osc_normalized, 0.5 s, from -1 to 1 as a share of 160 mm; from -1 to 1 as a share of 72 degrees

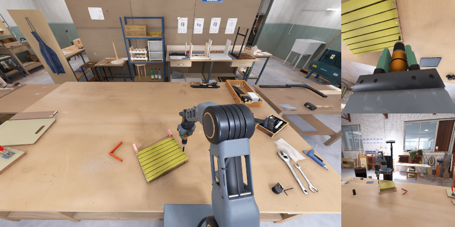R 543 84 1005, 15 8 -99, 46 -89 0, 35. Base. Camera 25 167 1620, 76 1 -65, 1 -100 0

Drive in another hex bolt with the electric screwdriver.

[0.006, 0.003, -0.044, 0.000, 0.000, 0.000, 0.48, 0.000, 0.000, 0.000]
